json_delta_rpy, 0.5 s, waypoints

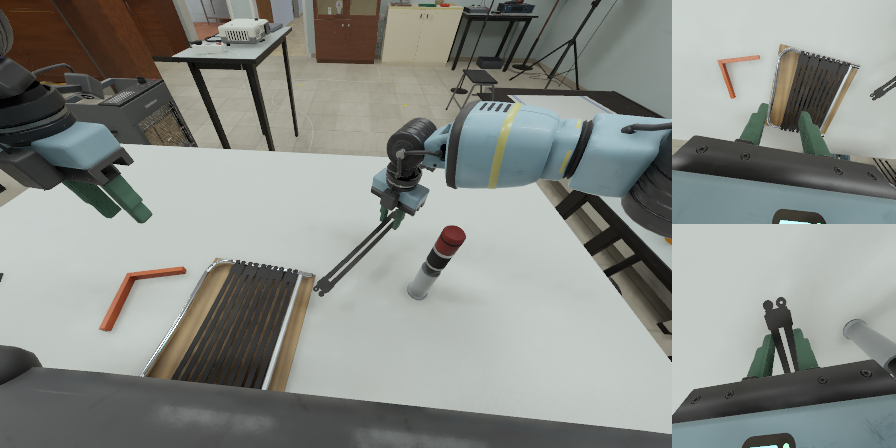R 579 -97 99, 1 0 -100, -62 -79 -1, 27. L 397 328 286, 0 0 -100, -11 -99 0, 43. Base. Head 5 50. Camera 201 7 519, 64 5 -76, 8 -100 0

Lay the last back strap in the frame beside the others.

{"right": {"position": {"x": -46.4, "y": 130.1, "z": 52.4}, "rotation": {"roll": 0.2, "pitch": 0.2, "yaw": 32.6}, "grip": 0.19}, "left": {"position": {"x": 0.0, "y": 0.0, "z": 0.7}, "rotation": {"roll": 0.0, "pitch": -0.1, "yaw": 0.0}}, "base": {"forward": -0.2, "left": 1.2, "turn_left": 0.0}}
